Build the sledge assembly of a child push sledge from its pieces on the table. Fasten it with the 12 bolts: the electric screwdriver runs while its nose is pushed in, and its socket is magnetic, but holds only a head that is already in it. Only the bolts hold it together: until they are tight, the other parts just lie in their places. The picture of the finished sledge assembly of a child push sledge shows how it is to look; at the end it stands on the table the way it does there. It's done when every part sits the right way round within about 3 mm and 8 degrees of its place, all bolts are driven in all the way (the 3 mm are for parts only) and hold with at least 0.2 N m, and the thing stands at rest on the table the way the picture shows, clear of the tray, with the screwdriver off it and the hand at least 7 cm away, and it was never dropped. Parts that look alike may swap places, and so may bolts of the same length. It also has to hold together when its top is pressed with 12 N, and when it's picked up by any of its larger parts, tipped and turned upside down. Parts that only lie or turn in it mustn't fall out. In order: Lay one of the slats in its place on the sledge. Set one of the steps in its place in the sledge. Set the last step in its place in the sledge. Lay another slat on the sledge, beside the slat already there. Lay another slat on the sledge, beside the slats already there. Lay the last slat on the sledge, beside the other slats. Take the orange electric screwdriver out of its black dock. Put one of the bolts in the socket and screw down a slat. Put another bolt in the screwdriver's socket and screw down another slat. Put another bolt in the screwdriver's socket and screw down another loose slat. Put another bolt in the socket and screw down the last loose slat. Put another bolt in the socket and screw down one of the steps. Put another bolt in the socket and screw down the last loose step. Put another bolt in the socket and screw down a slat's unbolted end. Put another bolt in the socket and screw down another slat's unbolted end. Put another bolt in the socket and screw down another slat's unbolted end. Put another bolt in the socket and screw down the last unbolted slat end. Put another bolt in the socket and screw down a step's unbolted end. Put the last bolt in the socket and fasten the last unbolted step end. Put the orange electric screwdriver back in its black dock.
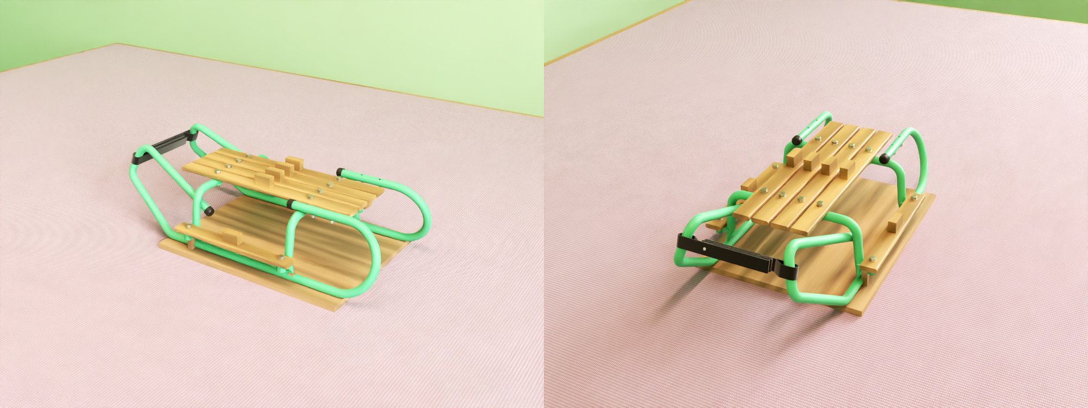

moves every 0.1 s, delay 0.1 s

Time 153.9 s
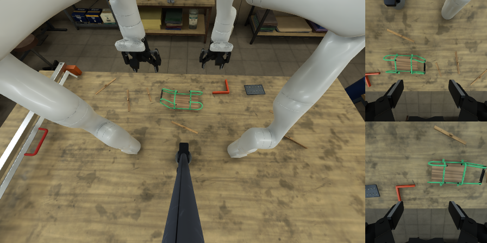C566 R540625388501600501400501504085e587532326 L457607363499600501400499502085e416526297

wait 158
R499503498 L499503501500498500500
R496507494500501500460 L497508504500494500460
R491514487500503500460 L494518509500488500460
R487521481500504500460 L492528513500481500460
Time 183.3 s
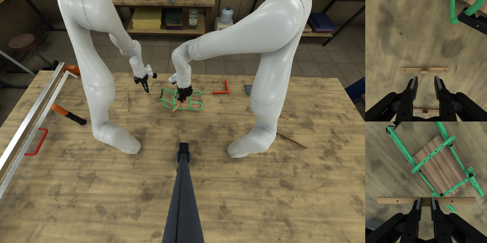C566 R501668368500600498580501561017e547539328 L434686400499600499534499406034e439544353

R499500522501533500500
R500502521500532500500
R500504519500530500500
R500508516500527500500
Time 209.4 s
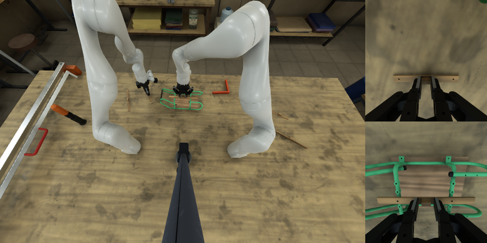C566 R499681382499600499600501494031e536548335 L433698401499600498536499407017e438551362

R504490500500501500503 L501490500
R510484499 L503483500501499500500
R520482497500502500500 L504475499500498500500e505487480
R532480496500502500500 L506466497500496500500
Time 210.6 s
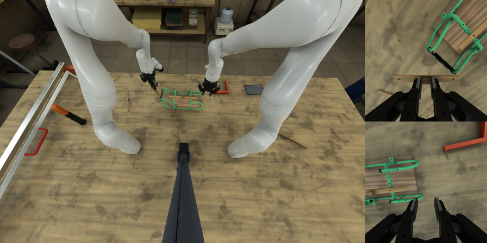C566 R544668375499600499598501481034e563533322 L456668389499600499569500428017e452537330

R550500493500504500500 L545499475500479500500e543508468
R551500493500504500500 L547500475500478500500e546512465
R553499493500504499500 L547501474499477500500e549518462
R553498492500504499500 L547502474499477500500e552524460
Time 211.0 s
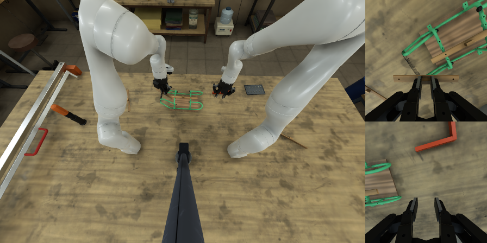C566 R568668371498600499597501475034e572530318 L477668377500600499591500458017e471542315

R552498491499505500500 L547503475500478500500e551529459
R553499491500505500500 L545508477500479500500e543529464
R553500492500504499500 L541514479500481500500
R553499493500504499500 L532520483499485500500
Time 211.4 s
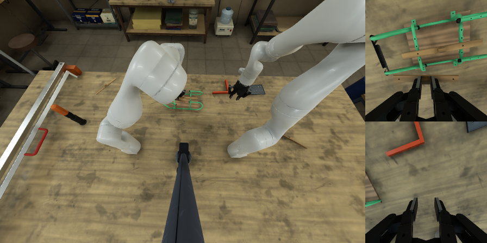C566 R588667368498600499595502470034e579529316 L494671369499600499599500484017e489553300

R552499493499505500500 L524524488500489500500
R552500492500505500500 L513524494500494499500
R554502491500504499500 L505522497500498499500e511512502
R556502491500504499500 L501516499
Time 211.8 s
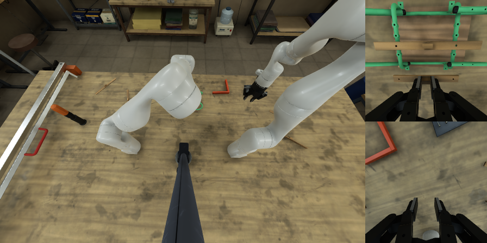C566 R610668364498600499593502463034e585529318 L500681366500600499600500494017e496560298

R558502492500505499500 L500510500
R558501491500505500500 L500504500
R557500490500504500500 L499502499
R554501492500504500500
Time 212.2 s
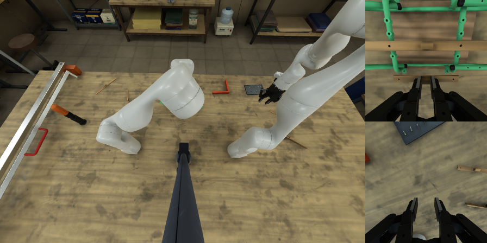C566 R637668360498600499590502457034e594532324 L500684365500600499600500494017e497561299

R553503495500504499500
R550508494500504499500
R548514493500504500500e529515522
R544522493500504500500
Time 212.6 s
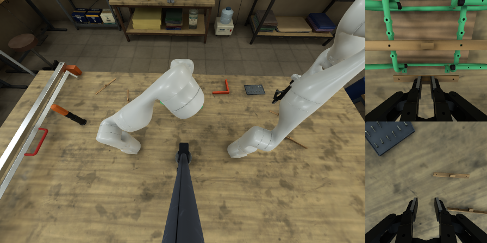C566 R658672358498600499588501452034e606537332 L500683365500600499600500494017e497561299

R541527493500504500500
R535529493500503500500
R530527495500502499500
R522521497501502499500
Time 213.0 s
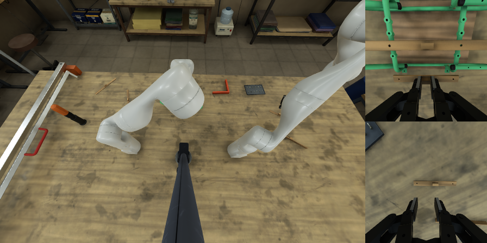C566 R672684355498600499586501448034e620546340 L500683365500600499600500494017e497561299

R516514497
R508506498
R502502500
hold
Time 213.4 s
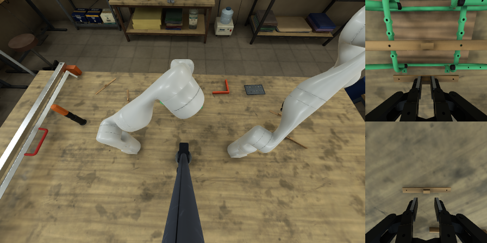C566 R675687354498600499585501448034e625548341 L500683365500600499600500494017e497561299

hold
hold
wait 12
L500503500
L500506500
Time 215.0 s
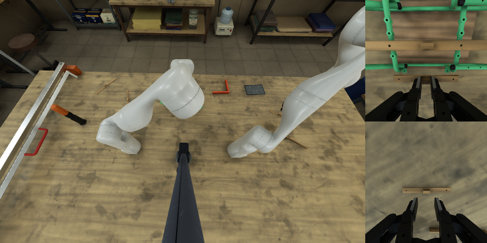C566 R675686354498600500585501448034e624548341 L501684365500600499600500494017e497561299

L499508500500499500500
L499509501
L500511501
L500511501
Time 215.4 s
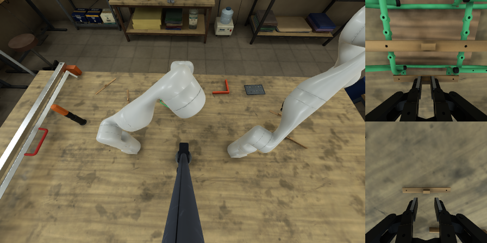C566 R675686354498600500585501448034e624548341 L500687366500600499600500495017e499563301

L499509501
L499506501
L500504500
L500503500
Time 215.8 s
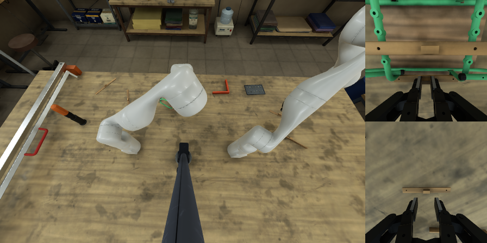C566 R675686354498600500585501448034e624548341 L500691366500600499600500495017e500564302

hold
hold
L500500499
hold
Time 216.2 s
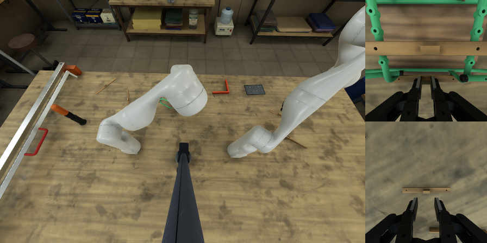C566 R675686354498600500585501448034e624548341 L500691366500600499600500495017e500565302

hold
L500500500
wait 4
L500500500500500500514
hold
